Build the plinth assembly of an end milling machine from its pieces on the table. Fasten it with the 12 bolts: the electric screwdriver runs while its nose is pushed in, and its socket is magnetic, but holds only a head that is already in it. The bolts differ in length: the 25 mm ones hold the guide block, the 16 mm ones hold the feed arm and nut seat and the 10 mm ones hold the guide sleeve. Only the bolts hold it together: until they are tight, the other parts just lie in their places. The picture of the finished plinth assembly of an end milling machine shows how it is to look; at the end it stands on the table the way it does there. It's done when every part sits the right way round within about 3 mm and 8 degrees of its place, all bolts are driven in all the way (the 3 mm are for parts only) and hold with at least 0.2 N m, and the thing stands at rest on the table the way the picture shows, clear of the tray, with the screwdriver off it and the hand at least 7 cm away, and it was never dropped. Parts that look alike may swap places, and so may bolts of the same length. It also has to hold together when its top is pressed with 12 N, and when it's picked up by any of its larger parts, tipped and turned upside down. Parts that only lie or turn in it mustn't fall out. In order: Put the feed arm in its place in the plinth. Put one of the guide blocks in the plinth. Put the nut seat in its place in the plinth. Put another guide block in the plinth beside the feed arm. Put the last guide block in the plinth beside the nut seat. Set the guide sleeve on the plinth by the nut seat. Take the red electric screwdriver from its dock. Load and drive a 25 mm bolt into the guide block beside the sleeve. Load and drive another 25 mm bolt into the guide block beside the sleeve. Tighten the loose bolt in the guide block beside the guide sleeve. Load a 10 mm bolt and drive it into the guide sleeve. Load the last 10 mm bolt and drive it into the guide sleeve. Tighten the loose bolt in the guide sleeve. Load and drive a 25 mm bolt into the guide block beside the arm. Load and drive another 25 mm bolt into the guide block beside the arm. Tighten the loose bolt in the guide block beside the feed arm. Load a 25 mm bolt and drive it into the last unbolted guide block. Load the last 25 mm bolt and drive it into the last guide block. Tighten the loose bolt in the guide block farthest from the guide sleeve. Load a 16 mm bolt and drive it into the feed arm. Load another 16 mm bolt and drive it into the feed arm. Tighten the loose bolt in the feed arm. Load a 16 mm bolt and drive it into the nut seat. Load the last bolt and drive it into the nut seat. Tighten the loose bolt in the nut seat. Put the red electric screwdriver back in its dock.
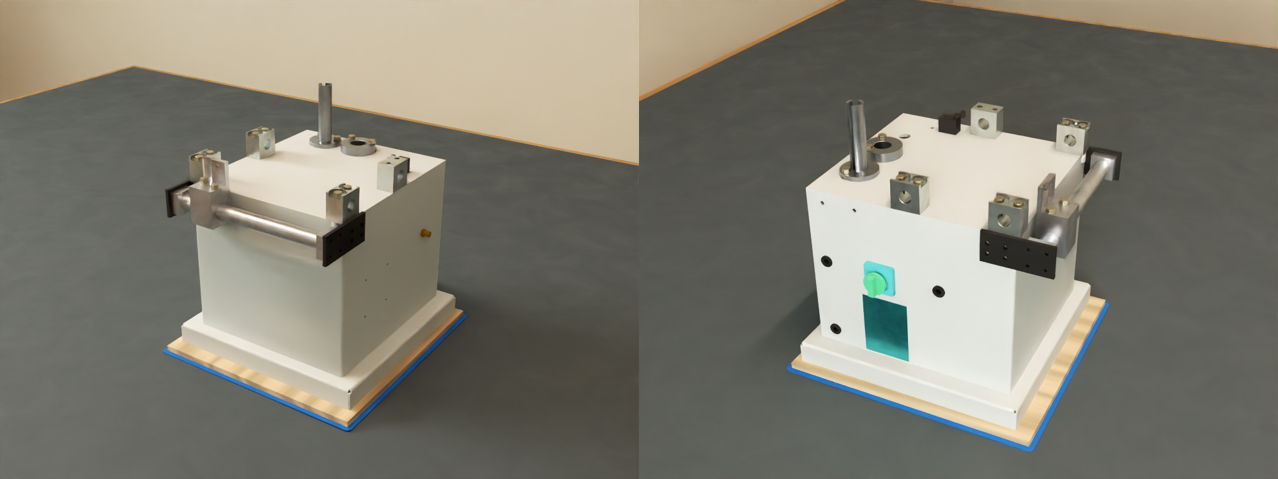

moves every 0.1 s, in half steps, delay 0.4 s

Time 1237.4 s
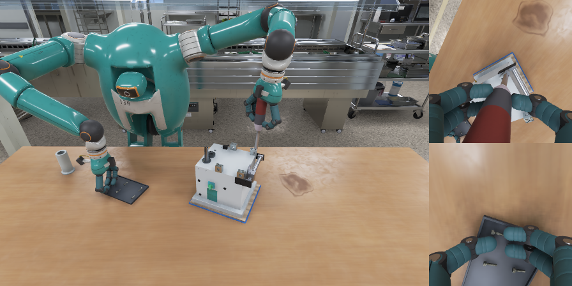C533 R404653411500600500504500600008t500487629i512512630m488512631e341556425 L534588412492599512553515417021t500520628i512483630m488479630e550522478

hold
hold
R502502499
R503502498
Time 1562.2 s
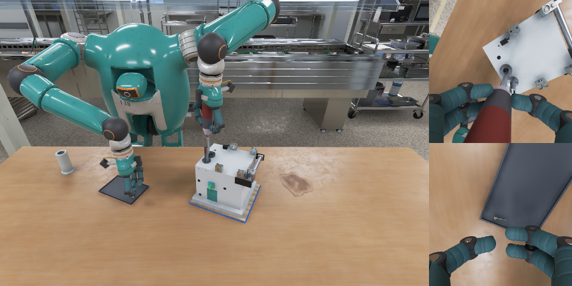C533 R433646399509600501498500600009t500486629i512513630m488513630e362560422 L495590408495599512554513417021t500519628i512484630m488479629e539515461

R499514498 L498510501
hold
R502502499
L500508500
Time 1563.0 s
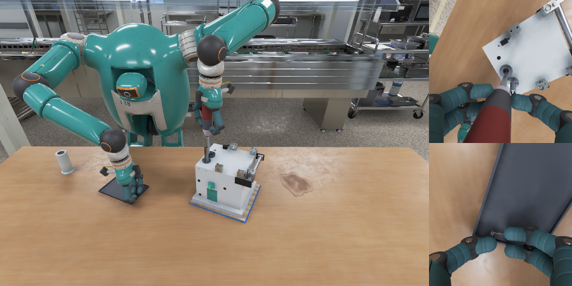C533 R432653400510599504501496600008t500487629i512512630m488512630e362565423 L495591408495599512554513417021t500519628i512484630m488479629e539515461

hold
hold
hold
hold
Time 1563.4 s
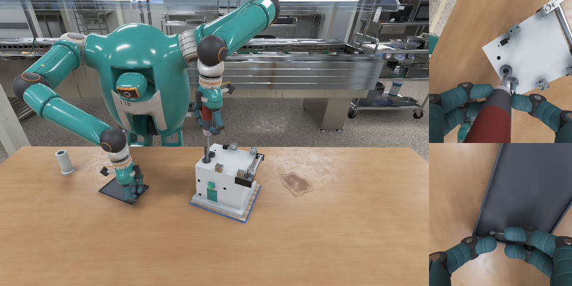C533 R432653400510599504501496600008t500487629i512512630m488512630e362565423 L495591408495599512554513417021t500519628i512484630m488479629e538515461

hold
R499502498
hold
hold
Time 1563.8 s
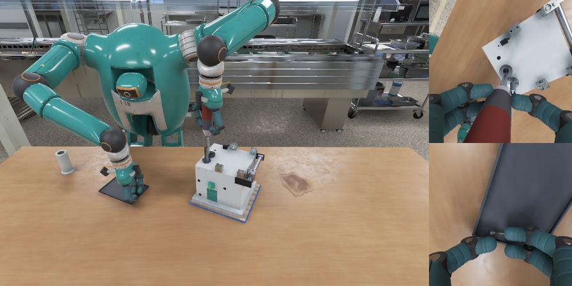C533 R432653400510599504501496600008t500487629i512512630m488512630e362565423 L495591408495599512554513417021t500519628i512484630m488479629e538515461

hold
R497504499
R496504501
R494502502t500499501
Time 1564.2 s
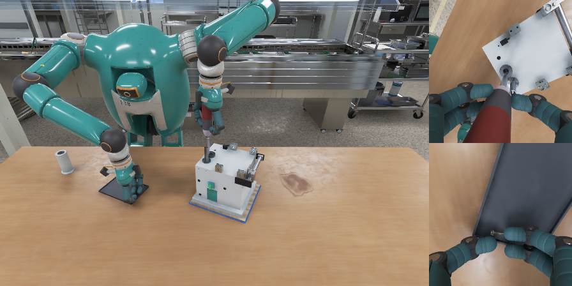C533 R432653400510599504501496600008t500487629i512512630m488512630e362565423 L495591408495599512554513417021t500519628i512484630m488479629e539515461

R494502502
R496502501t500498501
R496504501
R498502501t500499501
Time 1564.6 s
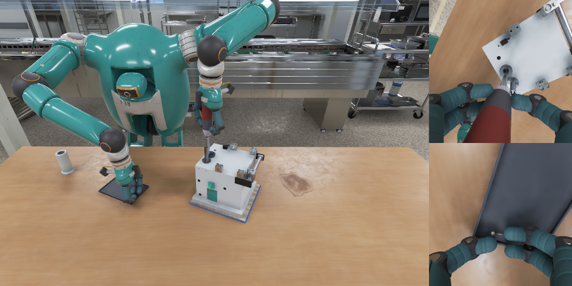C533 R431653400510599504501496600008t500487629i512512630m488512630e362565423 L495591408495599512554513417021t500519628i512484630m488479629e539515461

Rt500504500i500495500m500495500
R500502500t500505500
Ri500495500m500495500
Rt500504500i500495500m500495500
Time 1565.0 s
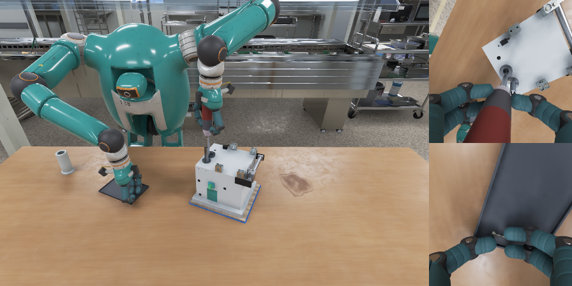C533 R430653400510599504501496600008t500487629i512512630m488512630e361565423 L495591408495599512554513417021t500519628i512484630m488479629e539515461

Rt500504500
R502502499t500499500i500499500m500500501
Rt500501499i500498499m500498499
R500504500t500502499i500498499m500498499
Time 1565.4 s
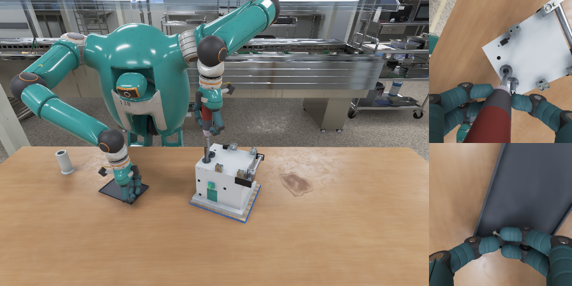C533 R430654400510599504501496600000t500491629i512507631m488507630e361565423 L495591408495599513554513417021t500519628i512484630m488479629e539515461

hold
hold
hold
hold
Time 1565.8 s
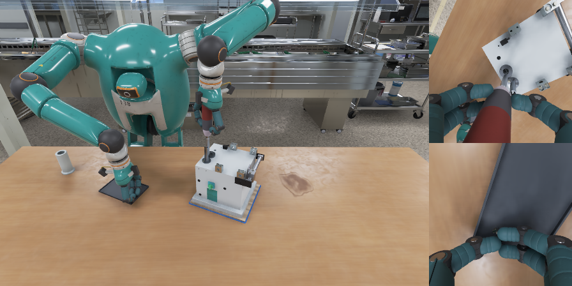C533 R430654400510599504501496600000t500492629i512505630m488505630e361565423 L495591408495599512554513417021t500519628i512484630m488479629e539515461

hold
Re489528502
hold
R500500500
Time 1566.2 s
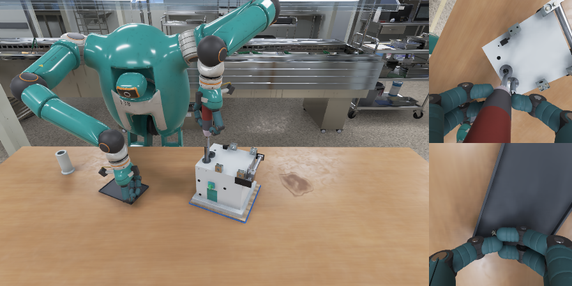C533 R430654400510599504501496600000t500494629i512504630m488504629e361565423 L495591408495599512554513417021t500519628i512484630m488479629e539515461

R501492497
R502482499m500499500
R499472498i500498499
R499468498
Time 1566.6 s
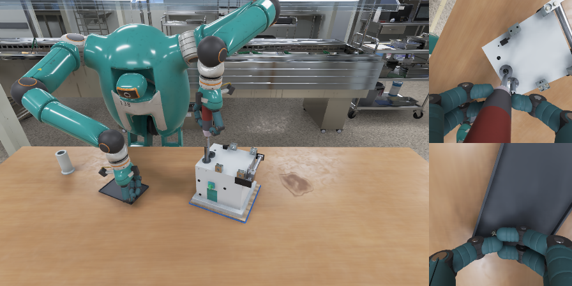C533 R430654400510599504501496600000t500494629i512504630m488504630e359569423 L495591408495599512554513417021t500519628i512484630m488479629e539515461

R499476498
R500486500
R500494500
hold
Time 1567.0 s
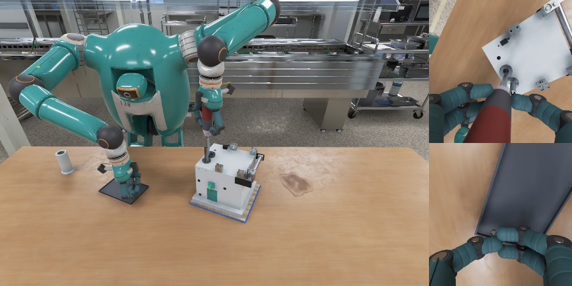C533 R430649400510599504501496600000t500494629i512504630m488504630e358566423 L495591408495599512554513417021t500519628i512484630m488479629e539515461

hold
hold
hold
hold
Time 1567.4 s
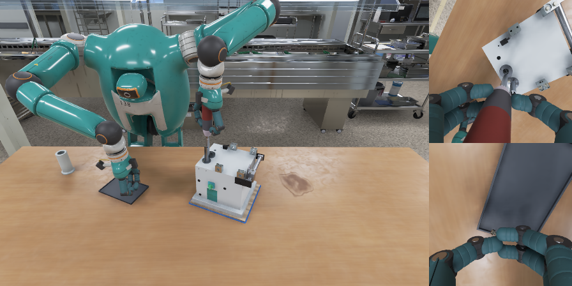C533 R430647400510599504501496600000t500494629i512504630m488504630e358564422 L495591408495599512554513417021t500519628i512484630m488479629e539515461

hold
hold
hold
hold
hold
Li500511494
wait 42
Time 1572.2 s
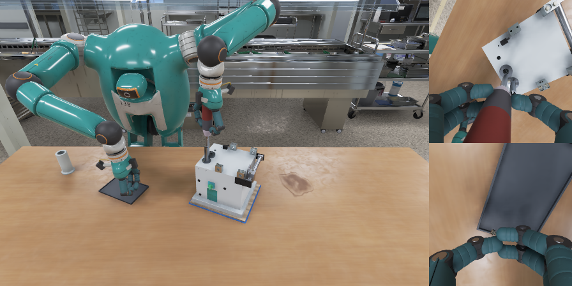C533 R430647400510599504501496600000t500494629i512504630m488504630e358564422 L495591408495599513554513417021t500519628i512484630m488479629e539515461

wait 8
R502500499500498500500
R506496498499490496500 L502500499
R511490498498480487500 L502492499
R517484493498462475500 L500480500e497490507
R525476491494446466500e467514505 L496468501
R528474491489438459500 L481460503
R532466486484436455500 L461456500
